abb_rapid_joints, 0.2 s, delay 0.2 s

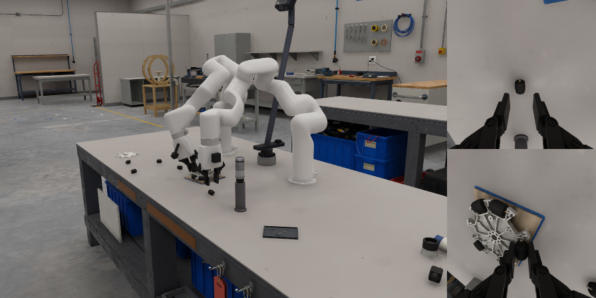R joints 88 36 -64 125 64 64 -43, 425 -55 813, -21 31 -93, 42 -83 -37, 20. L joints 90 46 -81 130 57 59 -116, 486 229 833, -1 0 -100, -100 -1 1, 37. Camera 1299 1582 1344, -53 -82 -24, -84 55 -2
T_ROB_R: MoveAbsJ [88.2,35.5,-64.4,124.8,63.7,63.7,-43.4], vmax, fine, tool0;
T_ROB_R: g_MoveTo 20.1;
T_ROB_L: MoveAbsJ [90.1,46.2,-81.3,129.8,56.5,58.6,-115.6], vmax, fine, tool0;
T_ROB_L: g_MoveTo 37.4;

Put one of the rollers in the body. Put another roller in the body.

T_ROB_R: MoveAbsJ [88.3,35.4,-63.8,126.3,65.5,61.8,-44.9], vmax, fine, tool0;
T_ROB_R: g_MoveTo 0.0;
